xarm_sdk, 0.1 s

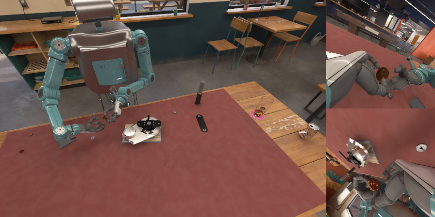R 433 -101 132, -32 88 35, -12 32 -94, 32, tips 15 14 109, 15 80 110, 6 43 74. L 431 -82 136, 25 -89 -38, -96 -28 3, 22, tips 17 -22 107, 17 -73 108, 6 -45 63. Base. Camera 1122 76 850, -67 21 -71, 29 96 1
right.set_servo_cartesian([433.1, -100.9, 132.2, -69.8, 0.4, 20.2])
right.set_gripper_position(288)
right.move_thumb(15.3, 14.2, 108.5)
right.move_index(15.3, 80.1, 110.0)
right.move_middle(6.4, 43.3, 74.3)
left.set_servo_cartesian([431.1, -81.6, 135.8, 176.0, -67.6, -70.0])
left.set_gripper_position(196)
left.move_thumb(16.6, -21.5, 107.1)
left.move_index(17.1, -72.5, 107.7)
left.move_middle(6.4, -44.7, 62.9)
base.move(0.0, 0.0, 0.0)

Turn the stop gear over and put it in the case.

right.set_servo_cartesian([434.1, -117.6, 130.9, -70.9, -1.3, 21.2])
right.set_gripper_position(290)
right.move_thumb(15.3, 14.1, 108.6)
right.move_index(15.0, 80.2, 110.0)
right.move_middle(6.4, 43.7, 73.7)
left.set_servo_cartesian([431.0, -56.7, 139.7, 177.9, -63.4, -72.2])
left.set_gripper_position(65)
left.move_thumb(17.1, -28.2, 105.5)
left.move_index(17.5, -67.0, 105.9)
left.move_middle(6.4, -44.8, 62.8)
base.move(-0.1, 0.2, 0.0)
